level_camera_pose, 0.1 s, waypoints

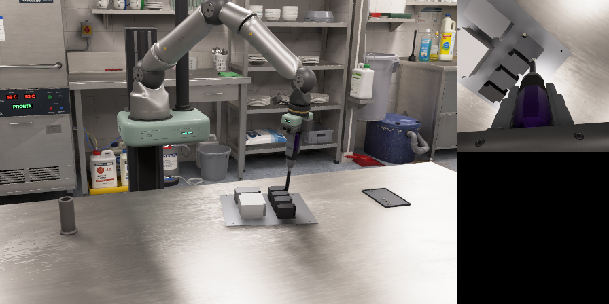R 207 413 1398, -7 100 6, 63 0 77, 31. Base. Camera 595, 0 29 96, 100 -2 0
R552603600493600506563500577031 B500500500

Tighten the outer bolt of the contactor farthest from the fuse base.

R551608600493600506563500577021
